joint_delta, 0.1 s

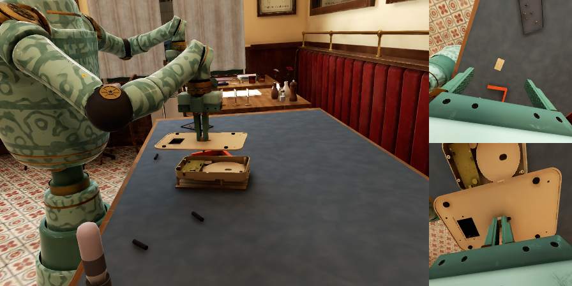R joints 57 31 -55 102 112 -138 32, 460 -166 196, -1 -1 -100, 97 -24 0, 7. L joints 34 73 -19 116 131 -135 7, 380 417 285, 0 0 -100, 97 26 0, 110. Torso joints 373. Base. Camera 475 -1046 465, 2 95 -31, 100 -4 -6

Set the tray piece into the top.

R483417496439427514489493 L502502500500503499501500 T499 B500500500
